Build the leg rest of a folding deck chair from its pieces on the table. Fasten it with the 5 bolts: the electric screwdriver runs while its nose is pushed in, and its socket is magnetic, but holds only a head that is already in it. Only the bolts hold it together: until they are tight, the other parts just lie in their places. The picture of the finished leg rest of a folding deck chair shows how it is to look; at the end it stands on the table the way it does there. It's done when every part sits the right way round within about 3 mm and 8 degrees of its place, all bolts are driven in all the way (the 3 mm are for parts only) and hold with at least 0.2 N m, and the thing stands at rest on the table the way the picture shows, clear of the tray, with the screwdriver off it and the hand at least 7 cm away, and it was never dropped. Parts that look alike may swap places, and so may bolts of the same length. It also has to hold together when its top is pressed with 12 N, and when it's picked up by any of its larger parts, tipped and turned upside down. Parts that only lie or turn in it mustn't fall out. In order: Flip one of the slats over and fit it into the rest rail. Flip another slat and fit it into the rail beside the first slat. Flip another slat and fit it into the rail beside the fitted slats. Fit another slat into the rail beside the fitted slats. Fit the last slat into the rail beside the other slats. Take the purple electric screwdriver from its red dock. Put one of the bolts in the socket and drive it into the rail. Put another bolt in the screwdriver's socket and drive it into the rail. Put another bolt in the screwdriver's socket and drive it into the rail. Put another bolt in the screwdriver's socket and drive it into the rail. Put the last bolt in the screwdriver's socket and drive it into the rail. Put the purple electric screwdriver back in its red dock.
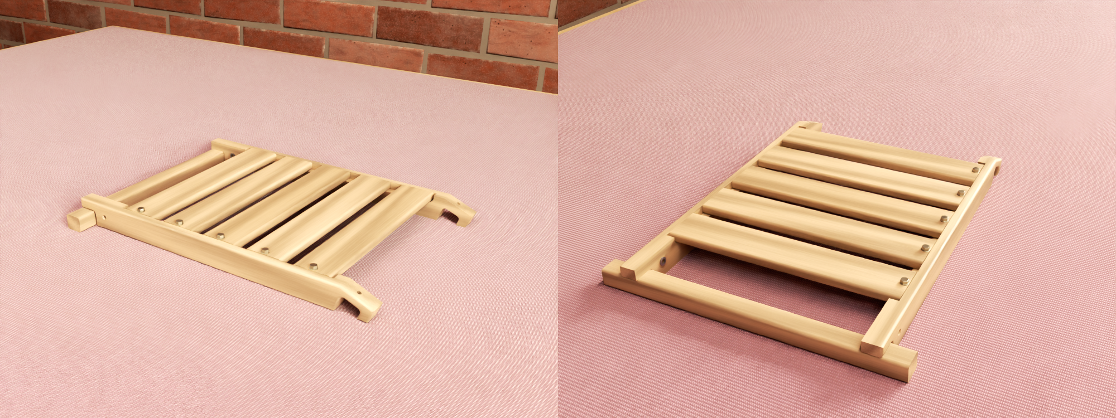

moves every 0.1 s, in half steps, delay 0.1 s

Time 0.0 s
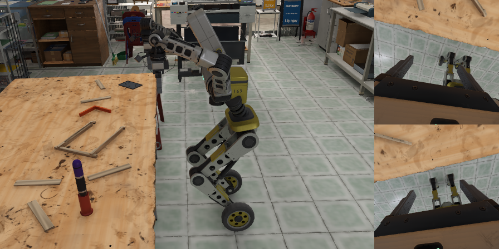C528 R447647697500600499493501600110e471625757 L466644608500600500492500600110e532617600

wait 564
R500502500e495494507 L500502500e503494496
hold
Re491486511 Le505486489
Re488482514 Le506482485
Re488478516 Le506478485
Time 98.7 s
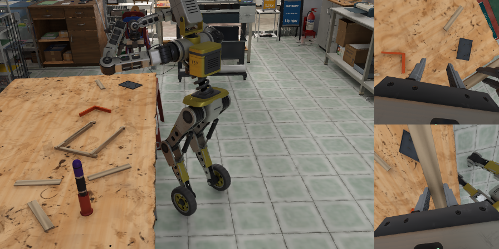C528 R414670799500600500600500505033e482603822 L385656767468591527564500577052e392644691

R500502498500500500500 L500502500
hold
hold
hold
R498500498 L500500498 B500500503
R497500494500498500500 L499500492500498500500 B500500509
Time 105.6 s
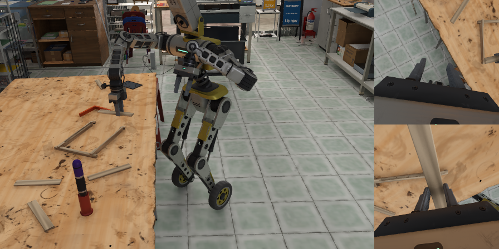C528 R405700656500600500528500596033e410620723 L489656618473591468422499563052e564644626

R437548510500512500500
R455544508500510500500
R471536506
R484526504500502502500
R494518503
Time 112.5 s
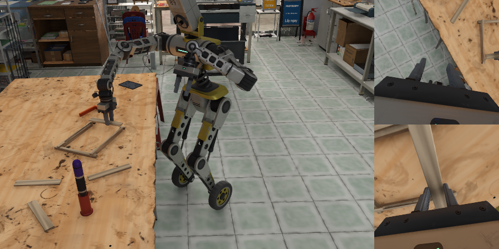C528 R392713658500600500537500593033e407633724 L489656618473591468422499563052e564644626

R482512504503500508500e500514500
R478516505503500510500
R480520505503502508500
R486518502501502506500
R496516501501500504500
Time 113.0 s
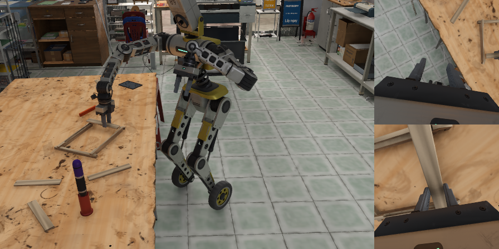C528 R387718659493600502537501593033e408637723 L489656618473591468422499563052e564644626

R500512500
R502508500500500498500
R504506499499500496500
R504504501497500496500
R502504502497500496500
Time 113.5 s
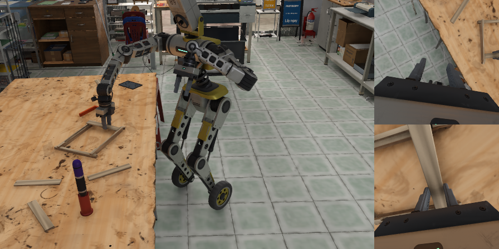C528 R387720659494600502537501593033e408638723 L489656618473591468422499563052e564644626

R502502500497500494500
R502504498499500494500
R500504498499500496500
R500504500499500496500
R500504500497500496500
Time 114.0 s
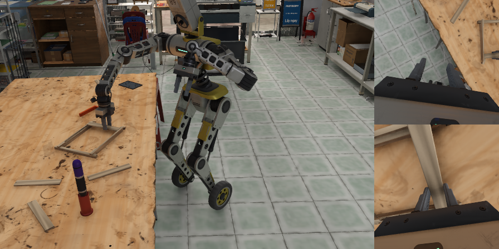C528 R387721659498600500537500593033e408640723 L489656618473591468422499563052e564644626

R500504500
R500504500
R500502500500500498500
hold
hold
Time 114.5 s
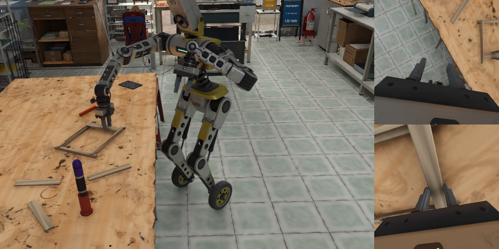C528 R387722659500600499537501593033e408641724 L489656618473591468422499563052e564644626

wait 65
R500502500500500500514
R500502500500500500511
hold
hold
R500496500
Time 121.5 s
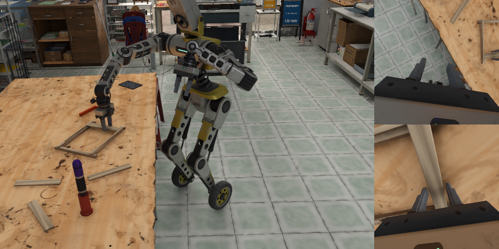C528 R387722659500600499537501593044e408641723 L489656618473591468422499563052e564644626

R500490500
R498480502
R497472504500502500500
R492466513500502500508
R486464528500502500500
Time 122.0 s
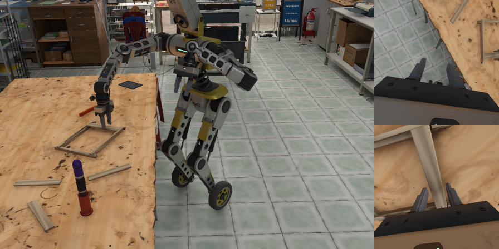C528 R387717660500600499538501592044e406638725 L489656618473591468422499563052e564644626

R476466546500506500500
R468472561500508500500
R461482574500508500500
R457492586502510500500
R456496593502510498500e463492586
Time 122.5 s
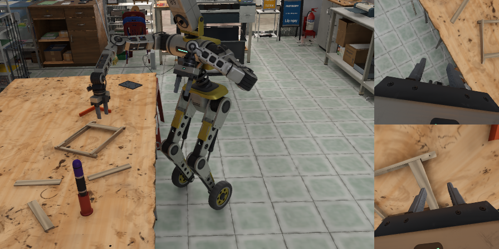C528 R379710675500600499543501590052e397629738 L489656618473591468422499563052e564644626

R454496595500510498500
R452498597500512500500
R452500597502512500500
R454500595502510500500e485510585
R454498595500510500500
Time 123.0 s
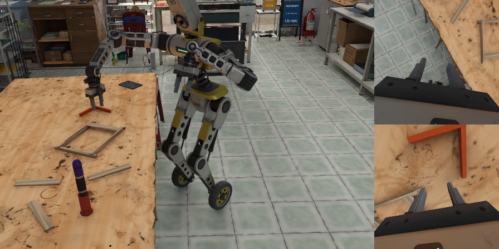C528 R365709704500600499553501585052e388627767 L489656618473591468422499563052e565644626

R452498597500510500500
R452496595500510500500
R452498595502512500500
R452498595502512500500
R452498595500510500500e510516563
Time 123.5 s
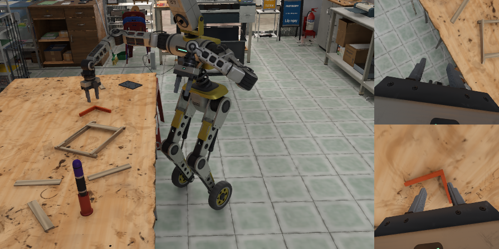C528 R353709727500600499561501579052e388629783 L489656618473591468422499563052e565643626

R450498597500510500500
R449500600502512500500
R450498595502512500500
R452498595500510500500
R452496597500510502500
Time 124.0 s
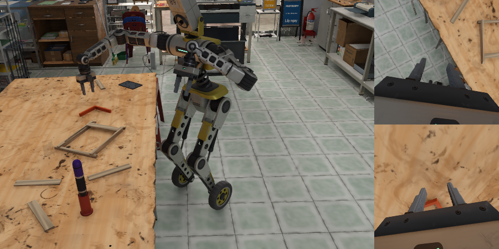C528 R339708756500600499569500572052e392632800 L489656618473591468422499563052e564644626

R452498597500510502500
R454500591500510500500
R458502582502510500500
R465498569502508502500
R473498554500506502500
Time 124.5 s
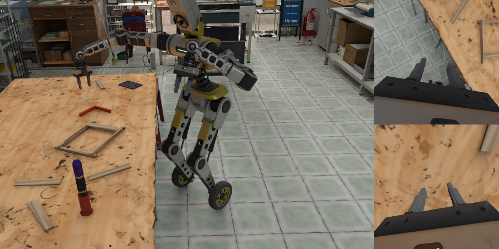C528 R328708778500600499575500566052e393634802 L489656618473591468422499563052e564644626

R481500537500504500500
R489500522
R495500509
hold
hold
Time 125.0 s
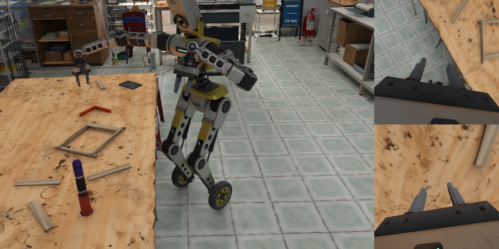C528 R324708785500600499577501564052e393636801 L489656618473591468422499563052e564644626

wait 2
R500500502500502500500 B500500497
R502500516500504500500 L490500501500502500500 B500500485
R510500543500506500500 L471500506500506500500 B500500467
R520500574500512500500 L449500513500512500500 B500500451
R525500583500514500500 L444500518500514500500 B500500442
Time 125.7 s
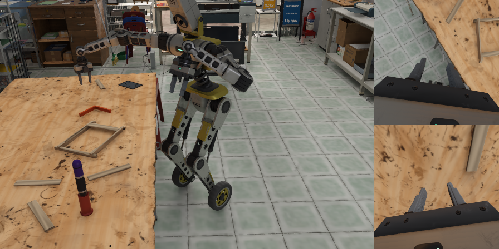C528 R328707797500600500581500559052e397636809 L480656620471591470427499568052e556644623

R525500565500510500500 L456498516500510500500 B500500441
R514500530500504500500 L479500509 B500500448
R497500490500498500500 L506500497 B500500462
R476500455500492500500 L530500484498494500500 B500500481
R460498429500488500500 L547500474500488500500
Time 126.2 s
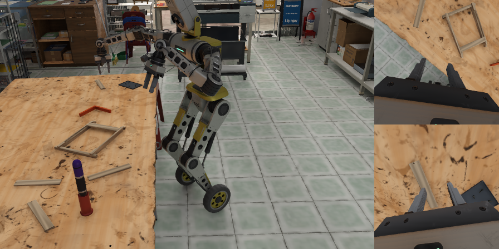C528 R348708843499600500593501536052e418636837 L449656632464591478447499585052e523645617

R460498425500488500500 L551502473500486500500
R473500447500492500500 L538500481500490502500
R487502476500496500500 L517498494
L506500499
R498500498e497492496
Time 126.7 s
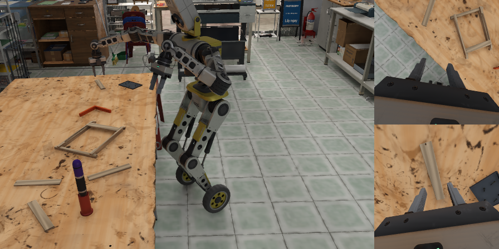C528 R340708830499600499590501543052e410636829 L458656628465590475441499580052e534644616

hold
hold
R500502500
hold
L500500500
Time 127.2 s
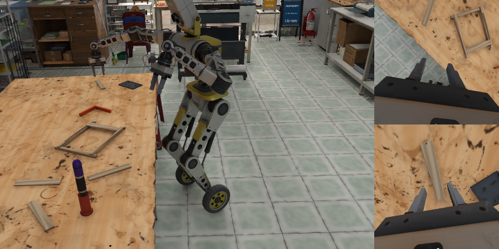C528 R340708830499600499590501543052e410635828 L458656628465590475441499580052e534643616

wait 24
R502506498
R501514496
R503532494
R503546492
R503554490
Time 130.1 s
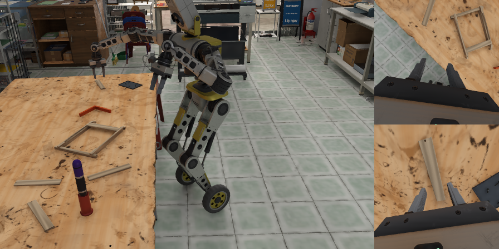C528 R341712829499600499590501543052e410636828 L458656628465590475441499580052e534643616

R503556490500498500500
R503548492
R501536494
R499522496
R500510500
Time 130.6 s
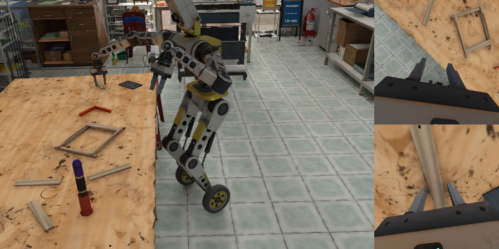C528 R341725826499600499590501543052e408643824 L458656628465590475441499580052e534643616

hold
hold
R502500500500500500460
R500500500500500500460
R500500502500500500465
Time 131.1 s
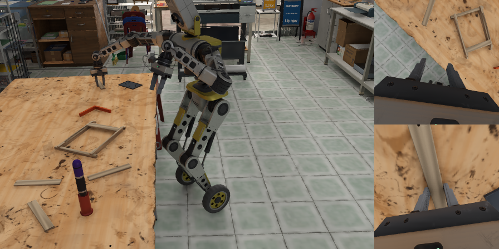C528 R341725826499600499590501543033e408643824 L458656628465590475441499580052e534643616

R500500500
hold
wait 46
R500492500 L498502502502502500500
R500482500 L497502504504506501500
R500468500 L495504511506510503500
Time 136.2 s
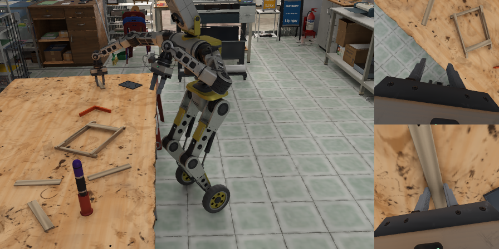C528 R341724826499600499590501544033e408642824 L458657628465591477442498581052e534643616

R501456496 L494508515510514503500
R505444491500500498500 L488512520513520504500
R508436485496502497500 L485514524515524506500
R516438470491502495500 L484516528519528508500
R528446454487502492500 L482518533521532509500
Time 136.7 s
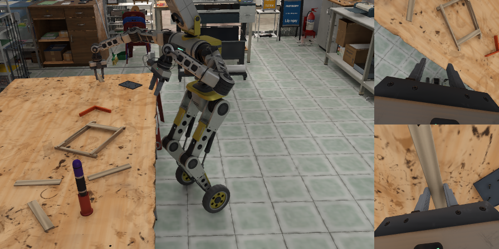C528 R343709823501600496590501543033e412635830 L455660634458591497460484590052e538645617

R538454436482502488500 L480518535522536513500
R546462421478504485500 L481516537522536517500
R553470410476504483500 L481516539523534519500
R556474406473504481500e512492513 L479516539521534519500
R556474404473506481500 L479514537521534521500
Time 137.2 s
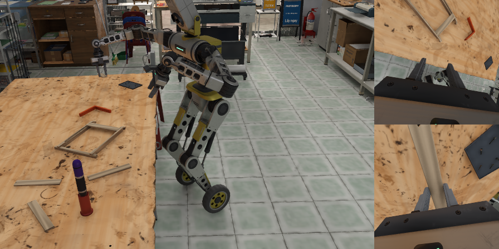C528 R356699802514596476592497540033e416633835 L449664644449581530494462592052e542649619

R554474402473506481500 L479514537521532523500
R556474402473504481500 L481516537520530526500
R558472402473504481500 L480514535518528528500
R557470400473504479500 L480514533520528530500
R555468398473504479500 L480514533520526532500
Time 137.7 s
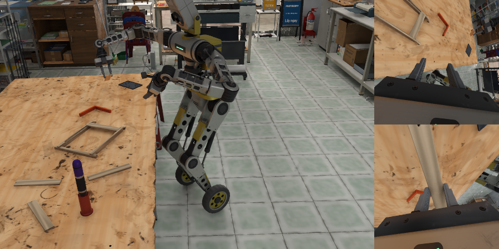C528 R370692778526586456592491538033e417633836 L444668652445562556527450582052e543655620

R555470398473504479500 L482514533519524534500
R555472400473506481500e493496491 L484512534517522536500
R554472402473504481500 L484512534517520536500e489560524
R554470402473504479500e488500485 L484510534519518536500
R556468404475504479500 L482510535519514536500e480566531
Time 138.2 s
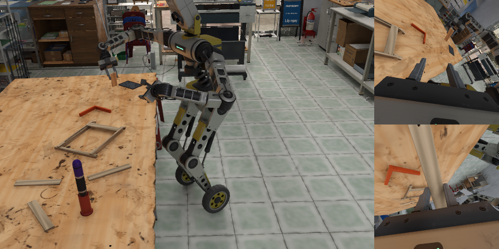C528 R386684748540564435591482538033e414634834 L439672663444528578562451562052e540672627

R558466406475504481500e485498482 L482508535515512534500
R556470406475502479500 L482510535514510528500e474558532
R552466404473504479500e476500469 L480504535511508525500
R552468404475504479500 L481508537509506519500
R552462406475502481500 L481502537506504515500
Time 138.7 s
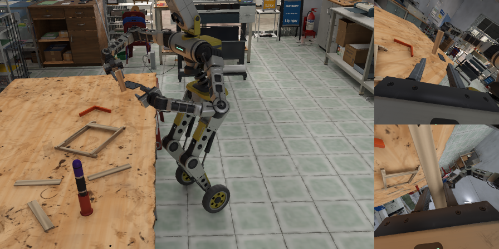C528 R399675725547542422588475540033e410635829 L434674671446505584577462551052e535683635

R552468406475502479500 L479504537505502509500
R548468407473502479500 L476500535
R547468411475502481500e475528447 L478500533
R545470415477502481500 L482500529
R539476426482502484500 L487500524500500500500
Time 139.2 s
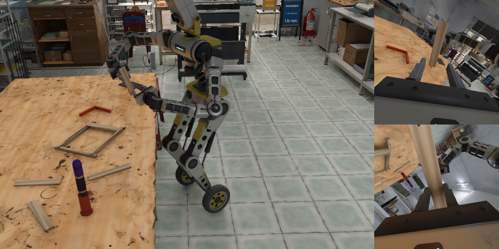C528 R413667701552515416583468545033e403641816 L429674681448500585580465549052e528689640

R531480441484502488500 L488498518
R521486461489502491500 L492500513
R513492474493502493500 L495502509
R506496487
R501498496498500500500
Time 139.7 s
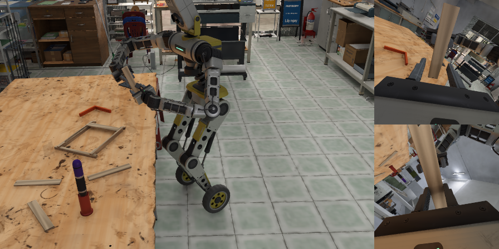C528 R420662688551500414580465548033e401649806 L426674685448500585580465549052e525690641

R500500500
hold
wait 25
L498500502
L495500507
L492500513
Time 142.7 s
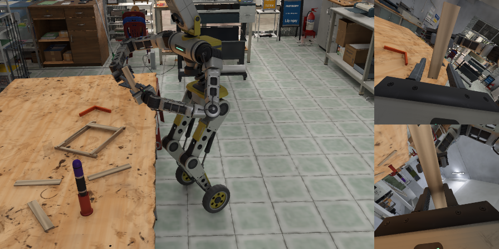C528 R420662688552500414580466548033e401649806 L426674685448500585580465549052e525690641

L488498520
L489498524
L489498526500500502500
L490498519
L494500513
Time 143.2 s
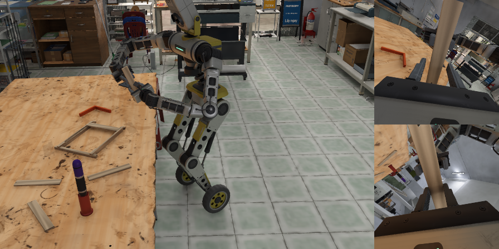C528 R420662688552500414580466548033e401649806 L423674691448499585580466549052e522692643

L497500506
L498500502
hold
hold
L500500500500500500460
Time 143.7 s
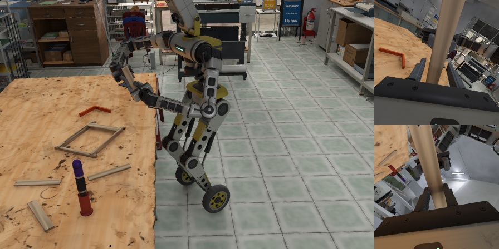C528 R420662688552500414580466548033e401649806 L422674692448499585580466549052e521692643

L500500500500500500460
L500500500500500500463
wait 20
R500500500500500500519
hold
hold
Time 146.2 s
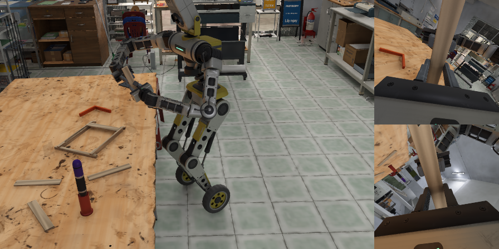C528 R420662688552500414580466548052e401649806 L422674692448499585580466549033e521692643

hold
R498500502
R493500509
R486502520
R480502533
R472500544501500504500e508482533 L502500498500500498500
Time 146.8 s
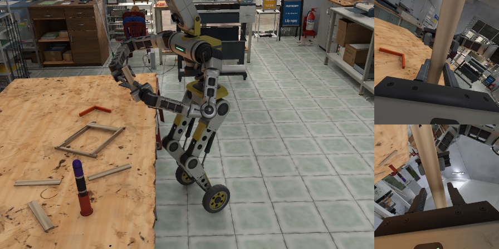C528 R418663691552500414580466548052e402648809 L422674692448499585580466549033e521692643

R467500553502500514500 L503504490497500494500
R465500555503500524500 L505510477492500489500
R467500555505500536500 L507518461487498481500e509466462
R469498553505500550500 L511526444482498472500
R474498548508498561500 L515532427477496465500
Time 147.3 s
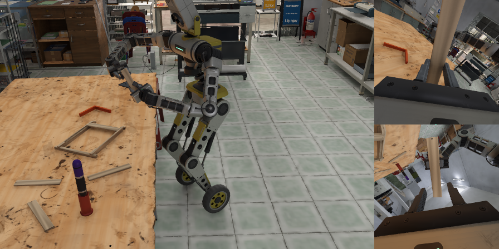C528 R410663704550511414585479547052e405642818 L423676687447508585577462551033e523688639

R475500544511494567500 L519536417472494459500
R473498542511490571500 L522538410470492458500
R474498544511488571500 L524538408470492456500
R474498544513486571500 L524538404470490456500
R474498544517482568500 L525538402468486458500
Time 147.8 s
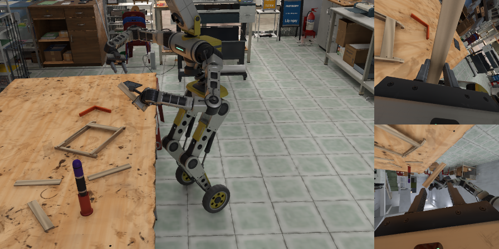C528 R403662717537546419580528553052e409633827 L429686665453547575557451566033e525673627

R474496544519478568500 L525540400466484458500
R474496546521474566500e511476511 L525540402466484460500
R472496548523472564500 L526540404467482462500e486464486
R472494548526470561500 L525538402465480462500
R474492546528470561500 L525532400463478465500
